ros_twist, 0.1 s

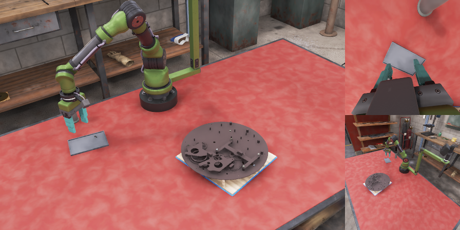R 79 -387 88, 0 0 -100, -50 87 0, 60. Camera 1238 -579 917, -72 37 -59, 50 87 -6

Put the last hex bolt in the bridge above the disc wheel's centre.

twist: {linear: {x: 0.000, y: 0.023, z: -0.030}, angular: {x: 0.00, y: 0.00, z: 0.09}}
gripper: {position: 0.060}
